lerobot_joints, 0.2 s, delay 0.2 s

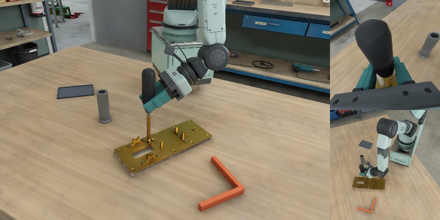R joints -75 51 8 115 -92 62 -18, 252 386 159, 84 0 -54, 1 -100 2, 41. Camera 400 960 506, -28 -80 -53, -95 31 4
{"j1.pos": -74.5, "j2.pos": 50.8, "j3.pos": 8.2, "j4.pos": 115.4, "j5.pos": -92.0, "j6.pos": 62.1, "j7.pos": -18.1, "grip.pos": 44}

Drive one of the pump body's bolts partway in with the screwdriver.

{"j1.pos": -74.7, "j2.pos": 51.1, "j3.pos": 8.1, "j4.pos": 115.4, "j5.pos": -92.1, "j6.pos": 62.2, "j7.pos": -17.7, "grip.pos": 1}
